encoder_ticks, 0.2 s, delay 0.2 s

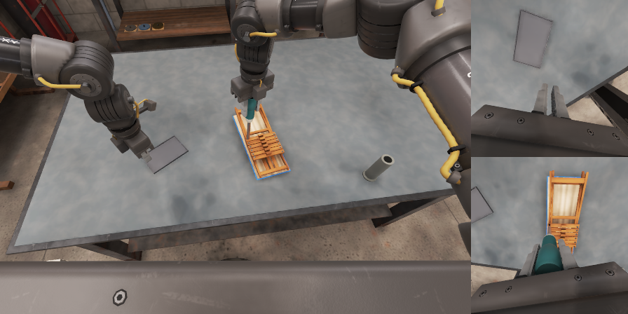R joints 100 -2 -118 67 -67 21 -51, 601 -46 199, 1 0 -100, 51 -86 0, 34. L joints 103 35 -125 116 -61 -2 -58, 461 262 153, 0 0 -100, -70 -71 0, 9. Torso joints 773. Base. Head 0 58. Camera 119 0 695, 53 0 -85, 0 -100 0
3191,2025,702,2807,1286,2282,1473,34,3217,2445,628,3363,1358,2027,1391,9,773,0,0,2048,2047,2708

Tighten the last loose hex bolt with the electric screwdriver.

3182,2015,697,2786,1290,2278,1475,0,3217,2446,628,3364,1358,2027,1391,10,774,0,0,2048,2047,2708
